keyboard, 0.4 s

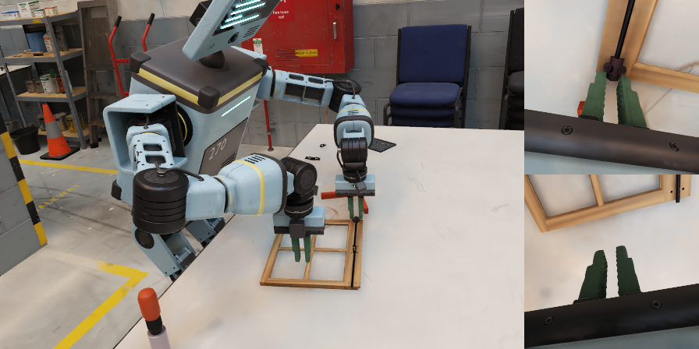R 22 641 916, 0 100 0, 98 0 -22, 13. L 199 726 1223, 0 100 1, -98 0 22, 15. Base. Camera 755, -5 42 91, 99 11 0

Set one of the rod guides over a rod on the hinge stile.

L> d1 f3 w1 x5
